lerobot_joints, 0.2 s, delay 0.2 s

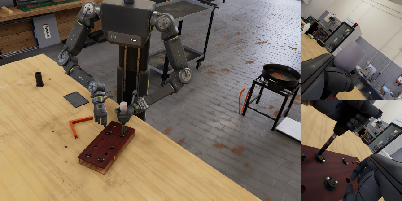R joints 31 23 -66 93 3 -44 46, 506 18 846, 22 13 -97, 84 49 26, 3, tips 14 28 91, 16 50 92, 6 37 62, -8 33 55, -18 33 50. L joints 13 32 -50 91 -106 -29 -137, 531 76 956, 50 -86 5, -85 -50 -15, 0, tips 29 -55 86, 17 -31 58, 4 -29 59, -8 -26 55, -18 -25 53. Torso joints 818. Base. Camera 1541 431 1787, -81 -14 -57, -22 97 8
{"right_j1.pos": 30.9, "right_j2.pos": 22.8, "right_j3.pos": -66.5, "right_j4.pos": 93.1, "right_j5.pos": 2.8, "right_j6.pos": -44.3, "right_j7.pos": 45.5, "right_grip.pos": 3, "right_thumb_x.pos": 14.4, "right_thumb_y.pos": 28.2, "right_thumb_z.pos": 90.6, "right_index_x.pos": 15.6, "right_index_y.pos": 50.3, "right_index_z.pos": 91.8, "right_middle_x.pos": 5.6, "right_middle_y.pos": 36.7, "right_middle_z.pos": 62.1, "right_ring_x.pos": -8.1, "right_ring_y.pos": 33.5, "right_ring_z.pos": 55.1, "right_little_x.pos": -17.7, "right_little_y.pos": 32.6, "right_little_z.pos": 49.8, "left_j1.pos": 12.6, "left_j2.pos": 32.3, "left_j3.pos": -50.0, "left_j4.pos": 91.0, "left_j5.pos": -105.7, "left_j6.pos": -29.0, "left_j7.pos": -136.9, "left_grip.pos": 0, "left_thumb_x.pos": 29.3, "left_thumb_y.pos": -54.5, "left_thumb_z.pos": 86.0, "left_index_x.pos": 16.6, "left_index_y.pos": -30.6, "left_index_z.pos": 58.5, "left_middle_x.pos": 4.4, "left_middle_y.pos": -29.2, "left_middle_z.pos": 58.6, "left_ring_x.pos": -7.6, "left_ring_y.pos": -25.6, "left_ring_z.pos": 55.4, "left_little_x.pos": -17.8, "left_little_y.pos": -24.8, "left_little_z.pos": 53.2, "t1.pos": 817.5, "forward.pos": 0.0, "left.pos": 0.0, "turn_left.pos": 0.0}

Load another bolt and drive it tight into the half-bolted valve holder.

{"right_j1.pos": 31.0, "right_j2.pos": 22.8, "right_j3.pos": -66.5, "right_j4.pos": 93.1, "right_j5.pos": 2.9, "right_j6.pos": -44.3, "right_j7.pos": 45.5, "right_grip.pos": 3, "right_thumb_x.pos": 14.4, "right_thumb_y.pos": 28.2, "right_thumb_z.pos": 90.3, "right_index_x.pos": 15.6, "right_index_y.pos": 50.0, "right_index_z.pos": 91.4, "right_middle_x.pos": 5.6, "right_middle_y.pos": 36.8, "right_middle_z.pos": 62.0, "right_ring_x.pos": -8.2, "right_ring_y.pos": 34.0, "right_ring_z.pos": 54.7, "right_little_x.pos": -17.6, "right_little_y.pos": 32.6, "right_little_z.pos": 49.9, "left_j1.pos": 12.3, "left_j2.pos": 32.1, "left_j3.pos": -50.0, "left_j4.pos": 90.8, "left_j5.pos": -105.4, "left_j6.pos": -29.2, "left_j7.pos": -136.5, "left_grip.pos": 0, "left_thumb_x.pos": 28.0, "left_thumb_y.pos": -59.1, "left_thumb_z.pos": 83.1, "left_index_x.pos": 18.5, "left_index_y.pos": -39.6, "left_index_z.pos": 46.5, "left_middle_x.pos": 3.7, "left_middle_y.pos": -38.1, "left_middle_z.pos": 49.5, "left_ring_x.pos": -9.0, "left_ring_y.pos": -34.6, "left_ring_z.pos": 43.3, "left_little_x.pos": -17.4, "left_little_y.pos": -33.2, "left_little_z.pos": 37.6, "t1.pos": 817.2, "forward.pos": 0.0, "left.pos": -0.1, "turn_left.pos": 0.0}
